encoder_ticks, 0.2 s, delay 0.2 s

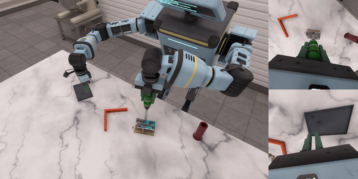R joints 97 59 -69 85 84 -84 -132, 556 -398 51, 4 12 -99, -40 -91 -13, 12. L joints 127 12 -82 77 -85 101 -96, 548 26 236, -1 -1 -100, -31 95 -1, 35. Torso joints 366. Base. Camera 989 261 798, -58 -40 -71, -58 81 1
3147,2718,1257,3015,3000,1091,543,12,3497,2182,1117,2924,1085,3197,959,35,366,0,0,2048

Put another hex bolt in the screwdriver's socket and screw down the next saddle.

3177,2705,1206,2961,2957,1072,237,12,3500,2182,1119,2923,1086,3199,959,0,365,0,0,2048
